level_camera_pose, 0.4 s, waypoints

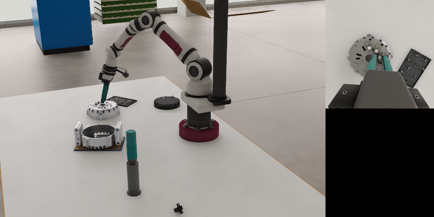R -304 736 2029, -26 97 4, 14 0 99, 19. Camera 1561, -1 36 93, 100 2 0
R424684757474597504514500599019

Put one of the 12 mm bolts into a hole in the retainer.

R425681757474597504514500599019
